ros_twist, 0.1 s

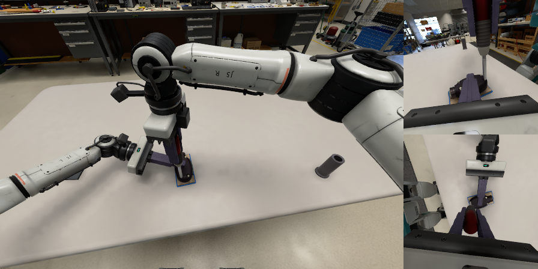R 404 72 179, 0 0 -100, 98 -18 0, 29. L 446 72 57, -8 -95 -31, -100 9 0, 0. Base. Head 0 47. Camera 149 0 534, 68 0 -73, 0 -100 0

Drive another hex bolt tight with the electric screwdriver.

right_twist: {linear: {x: -0.002, y: 0.000, z: -0.005}, angular: {x: 0.00, y: 0.00, z: 0.00}}
right_gripper: {position: 0.000}
left_twist: {linear: {x: 0.000, y: 0.000, z: 0.000}, angular: {x: 0.00, y: 0.00, z: 0.00}}
left_gripper: {position: 0.000}
cmd_vel: {linear: {x: 0.000, y: 0.000}, angular: {z: 0.00}}
head: {pan: 0.00, tilt: 0.00}
